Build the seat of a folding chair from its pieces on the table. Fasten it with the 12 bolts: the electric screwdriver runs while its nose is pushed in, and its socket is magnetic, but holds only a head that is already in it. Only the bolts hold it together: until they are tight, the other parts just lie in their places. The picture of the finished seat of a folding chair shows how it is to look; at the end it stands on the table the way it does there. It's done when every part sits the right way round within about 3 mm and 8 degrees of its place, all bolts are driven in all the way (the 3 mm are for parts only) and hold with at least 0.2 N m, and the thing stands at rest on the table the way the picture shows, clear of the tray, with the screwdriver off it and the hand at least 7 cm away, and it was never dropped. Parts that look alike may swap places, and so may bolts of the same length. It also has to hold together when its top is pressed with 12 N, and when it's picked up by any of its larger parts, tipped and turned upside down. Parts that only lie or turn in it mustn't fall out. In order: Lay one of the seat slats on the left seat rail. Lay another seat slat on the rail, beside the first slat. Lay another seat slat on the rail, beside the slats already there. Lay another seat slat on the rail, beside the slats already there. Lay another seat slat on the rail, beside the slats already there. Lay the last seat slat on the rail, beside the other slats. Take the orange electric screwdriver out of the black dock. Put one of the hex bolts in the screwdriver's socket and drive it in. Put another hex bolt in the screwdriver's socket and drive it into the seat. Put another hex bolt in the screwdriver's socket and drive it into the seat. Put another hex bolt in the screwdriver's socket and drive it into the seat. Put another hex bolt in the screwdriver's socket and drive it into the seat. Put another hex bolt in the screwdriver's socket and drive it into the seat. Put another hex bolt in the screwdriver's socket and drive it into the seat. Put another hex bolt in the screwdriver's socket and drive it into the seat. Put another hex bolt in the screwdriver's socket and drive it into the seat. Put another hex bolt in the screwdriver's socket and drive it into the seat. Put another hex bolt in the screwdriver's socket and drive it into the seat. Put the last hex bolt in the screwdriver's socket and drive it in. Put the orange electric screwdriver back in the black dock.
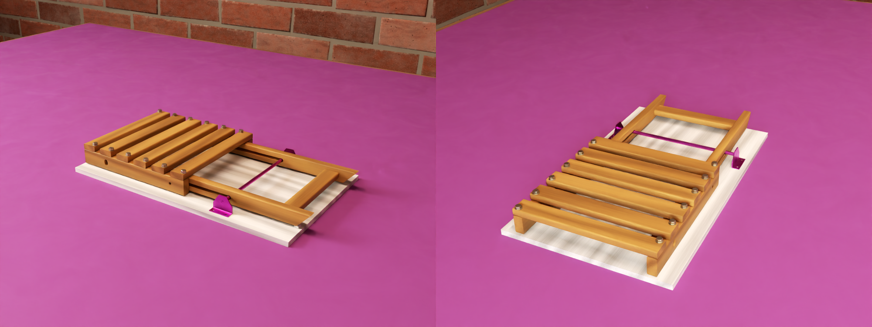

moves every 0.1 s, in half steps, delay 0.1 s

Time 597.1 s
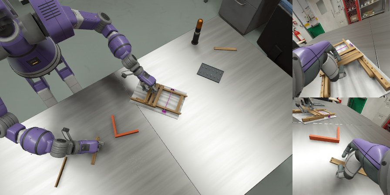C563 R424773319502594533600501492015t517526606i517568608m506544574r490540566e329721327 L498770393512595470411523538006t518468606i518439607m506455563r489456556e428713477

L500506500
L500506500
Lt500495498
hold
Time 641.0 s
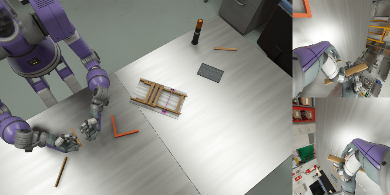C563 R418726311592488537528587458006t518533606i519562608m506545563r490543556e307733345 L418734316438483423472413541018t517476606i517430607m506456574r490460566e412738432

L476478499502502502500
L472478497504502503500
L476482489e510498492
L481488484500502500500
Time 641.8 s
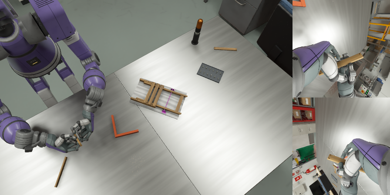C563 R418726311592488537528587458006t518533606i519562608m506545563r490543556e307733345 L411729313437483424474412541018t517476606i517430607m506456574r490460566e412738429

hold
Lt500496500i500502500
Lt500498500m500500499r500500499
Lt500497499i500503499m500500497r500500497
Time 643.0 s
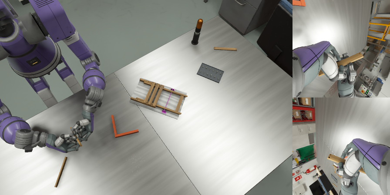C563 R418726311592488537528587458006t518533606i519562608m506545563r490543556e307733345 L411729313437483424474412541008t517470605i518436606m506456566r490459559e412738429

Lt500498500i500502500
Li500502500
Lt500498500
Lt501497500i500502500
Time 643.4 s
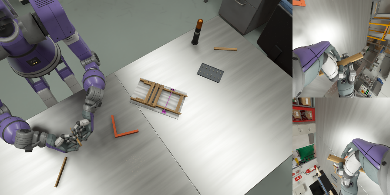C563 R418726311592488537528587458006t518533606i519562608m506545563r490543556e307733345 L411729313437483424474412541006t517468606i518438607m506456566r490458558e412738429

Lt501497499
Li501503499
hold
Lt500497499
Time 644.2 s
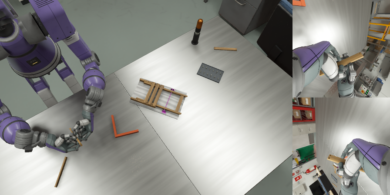C563 R418726311592488537528587458006t518533606i519562608m506545563r490543556e307733345 L411729313437483424474412541006t517468606i518438607m506456566r490458558e412738429

hold
hold
hold
hold
hold
hold
hold
hold
hold
hold
hold
hold
hold
hold
hold
hold
hold
Rt501508496
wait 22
Rt502508496
hold
hold
hold
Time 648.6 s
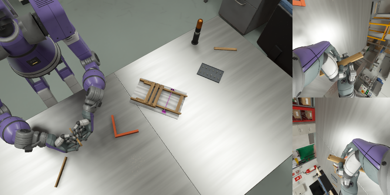C563 R418726311592488537528587458006t519533606i519562608m506545563r490543556e307733345 L411729313437483424474412541006t517468606i518438607m506456566r490458558e412738429

hold
hold
Rt500508497
Lt501495498i501504498
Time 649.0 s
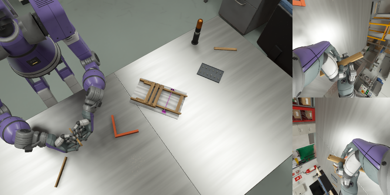C563 R418726311592488537528587458005t519533606i519562608m506545563r490543556e307733345 L411729313437483424474412541006t517468606i518439607m506456566r490458558e412738429

Lt501492497i501507497m500499499
Rt500505498i500494497 Lt501491496i501508496m500499498r500499499
Rt500501499i500499499 Lm500499498r500499498
R498500500t500499500i500501500
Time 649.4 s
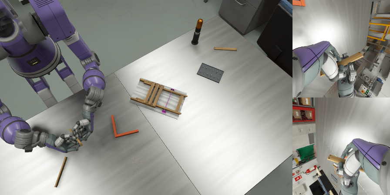C563 R418726311592488537528586458005t518533606i518562608m506545563r490543556e307733345 L411729313437483424474412541006t517468606i518439607m506455564r490457557e412738429

R492504499t500498500 Lm500500499
R483506495t500499500
R468508486t500499500i500501500m500500501 Lm500500499
R451510479t499494501i499506500m500499505r500498505
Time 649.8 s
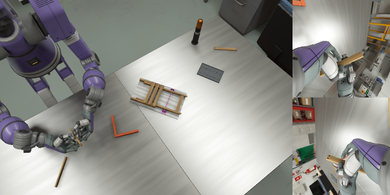C563 R415727310592488537528587458007t519532606i519563608m506545563r490543556e304733345 L411729313437483424474412541006t517468606i518439607m506455563r490457556e412738429

R436512472498498500500m500500506r500497506 L500500502500500498500
R432514471494496501500t499495500i499504500m500500506r500498507 L503500505500500492500
R440516470485490501500m500500506r500499505 L507500516497498483500
R454516473479482502500m500499505r500500504 L514498525495496471500
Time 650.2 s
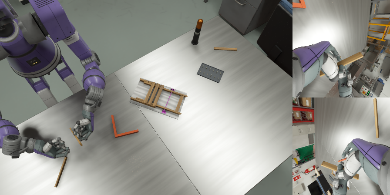C563 R401730304590492542529584454016t517525606i517568608m506544572r490540564e294731344 L412729315436488424467415542006t517468606i518439607m507455563r490457556e412738430

R466516473471476501500 L522496537492494456500
R478516477463470501500 L525492541488496445500
R485518481461468503500 L526488546485498440500
R489518482459468502500 L526484548483500438500e518484565
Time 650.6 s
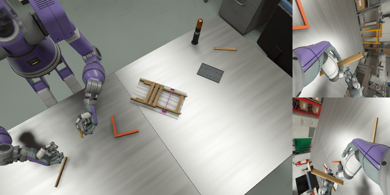C563 R396734300580506560539571442016t517525606i517568608m506543574r490540566e292727338 L417728324437506423437439547006t517468606i518439607m507455563r490457556e414737440

R491518482459468502500 L524482547482502435500
R491520482459468502500 L524480545480506435500
R491520482459468502500 L523478541479512439500
R491520482457466502500 L523478541479516439500
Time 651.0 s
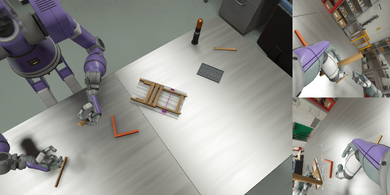C563 R393738297566524571551556434016t517525606i517568608m506543574r490540566e295723331 L422725332439521424421474556006t517468606i518439607m507455563r490457556e420731454

R491520484459466502500 L517478538477518441500
R490520486459468502500 L512480535476522443500
R490522486459468502500 L508486532476526443500
R490522486459468502500 L508490532474530444500
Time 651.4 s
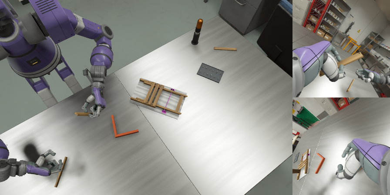C563 R391744295548546575566537435016t517525606i517568608m506543574r490540566e298720326 L425721340440535428429518568006t517468606i518439607m507455563r490457556e435718465

R491526484459468502500 L507496528474534446500i502509496
R491526484459468502500 L507500526475534448500
R491526484459468502500 L509506528475538450500e581394479
R490526486459468502500 L509510530476540453500
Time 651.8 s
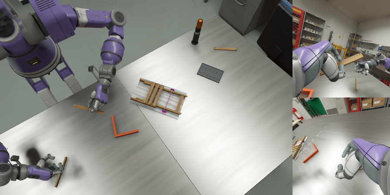C563 R388750291530568567580521444016t517525606i517568608m506543574r490540566e300718323 L426722346439545435460553575006t517468606i519439608m507455563r490457556e455694465

R492528490459468502500 L509518530476544453500
R492528490459468502500 L513524529478544455500
R492526490459468502500 L519530528480548455500
R492526490459468502500 L523536529482548456500
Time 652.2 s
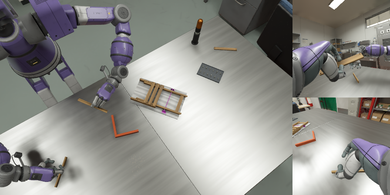C563 R385756288514586549591508460016t517525606i517568608m506543574r490540566e301717322 L429727353437556446504572570006t517468606i519439608m507455563r490457556e461687460

R492528490461470503500 L529542530484550458500
R492532490465472502500 L533546531484552458500
R491538492473478501500 L539548530486552457500
R493546497480484500500 L545548533488552455500
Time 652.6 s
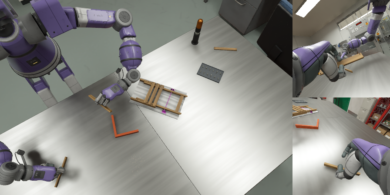C563 R383764285505596527598501479016t517525606i517568608m506543574r490540566e300717322 L438738361441571462553569548005t517468606i519439608m507455563r490457556e463690452

R496546499487492502500 L556546537492552456500
R500538500494496501500 L564542541494554456500
R500528500 L569536544496554455500
R500518500 L573530546501550453500
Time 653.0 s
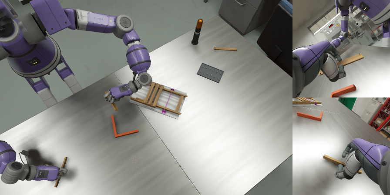C563 R383771285504597523598501482016t517525606i517568608m506543574r490540566e301718323 L450746370452585476582552523005t517468606i519439608m507455563r490457556e465690443

L579526547505548452500
L585524547507548451500
L584526549512544449500
L584528551514540448500
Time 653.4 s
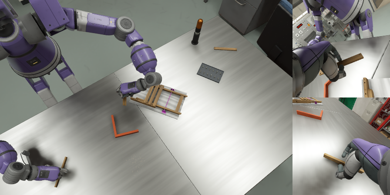C563 R383772285504597523598501482016t517525606i517568608m506543574r490540566e301719324 L468752381479597492598521494005t517468606i519439608m507455563r490457556e467687438

R500500500 L579526554518534448500t501491496
L577528553518530448500
L564530547516524456500
L552536538513518464500
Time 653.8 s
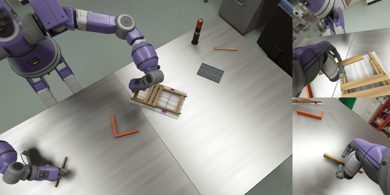C563 R383772285504597523598501482016t517525606i517568608m506543574r490540566e301719324 L485758393512599505596490474005t517468607i519439608m507455563r490457556e468684439

L536542523509512475500
L520544512505506485500
L509538504
L500528500
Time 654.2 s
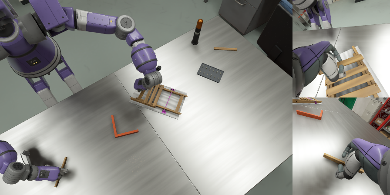C563 R383772285504597523598501482016t517525606i517568608m506543574r490540566e301719324 L491766397524597509593480469005t517468607i519439608m507455563r490457556e467686438

L498520498
L498512498
hold
hold
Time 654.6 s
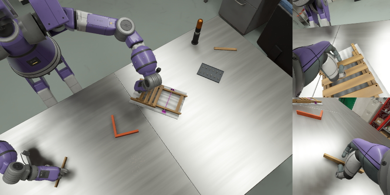C563 R383772285504597523598501482016t517525606i517568608m506543574r490540566e301719324 L491769397524597509593479469005t517468607i519439608m507455563r490457556e467688437

hold
hold
hold
Lt501492496i500507496
Lt501493497i500506497
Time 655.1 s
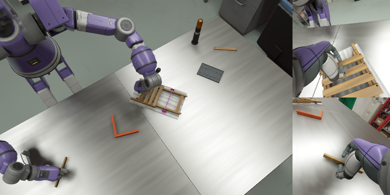C563 R383772285504597523598501482016t517525606i517568608m506543574r490540566e301719324 L491769397524597509593479469005t517468607i519440608m507455563r490457556e467688437

Li501505497
Lt501494497
hold
hold
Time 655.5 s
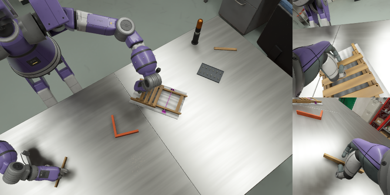C563 R383772285504597523598501482016t517525606i517568608m506543574r490540566e301719324 L491769397524597509593479469005t518468607i518440607m507455563r490457556e467688437

Li500504498
hold
hold
hold
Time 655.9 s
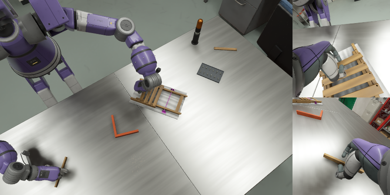C563 R383772285504597523598501482016t517525606i517568608m506543574r490540566e301719324 L491769397524597509593479469005t518468607i518439607m507455563r490457556e467688437

hold
hold
Lt500495498
hold
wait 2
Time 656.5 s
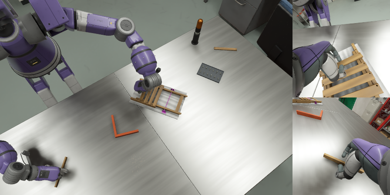C563 R383772285504597523598501482016t517525606i517568608m506543574r490540566e301719324 L491769397524597509593479469005t518468607i518439607m507455563r490457556e467688437

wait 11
Lt500494497
hold
hold
hold
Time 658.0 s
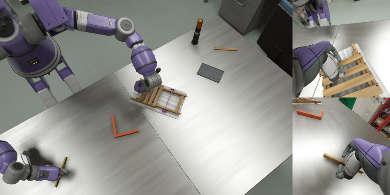C563 R383772285504597523598501482016t517525606i517568608m506543574r490540566e301719324 L491769397524597509593479469005t517468607i518439607m507455563r490457556e467688437

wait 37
Li501504499
hold
hold
hold
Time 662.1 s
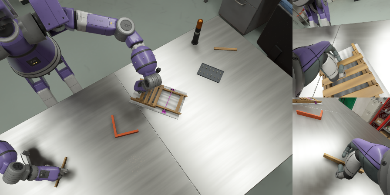C563 R383772285504597523598501482016t517525606i517568608m506543574r490540566e301719324 L491769397524597509593479469005t517467606i518439608m507455563r490457556e467688437

hold
hold
Li500504497
hold
hold
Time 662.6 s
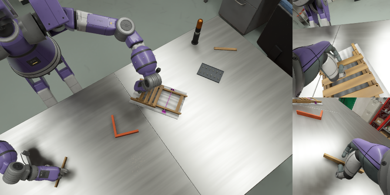C563 R383772285504597523598501482016t517525606i517568608m506543574r490540566e301719324 L491769397524597509593479469005t517467606i518439608m507455563r490457556e467688437

hold
hold
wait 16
L500500500502502500500
L503500496512504500500
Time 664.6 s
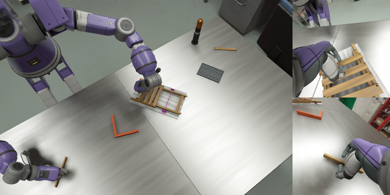C563 R383772285504597523598501482016t517525606i517568608m506543574r490540566e301719324 L491769397524597509593480468005t517467606i518439607m507455563r490457556e467688437

L503500494518506501500
L501502494514504501500
hold
hold
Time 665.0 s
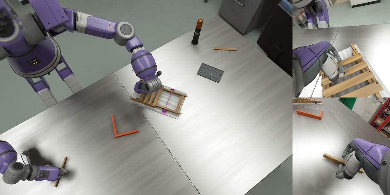C563 R383772285504597523598501482016t517525606i517568608m506543574r490540566e301719324 L491769396524596517592483464005t517467606i518439607m507455563r490457556e467689431

L500502502
L500504500
L500504500
hold
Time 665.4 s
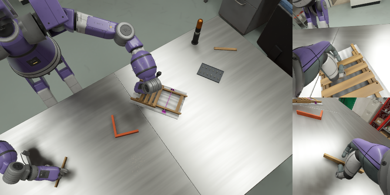C563 R383772285504597523598501482016t517525606i517568608m506543574r490540566e301719324 L491769396524595517592483464005t517467606i518439607m507455563r490457556e467690431

hold
hold
L500502500
hold
hold
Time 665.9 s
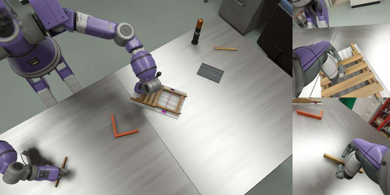C563 R383772285504597523598501482016t517525606i517568608m506543574r490540566e301719324 L491770396524595517592483464005t517467606i518439607m507455563r490457556e467690431

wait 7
L500496500
L500494500502500500500
hold
L498502500
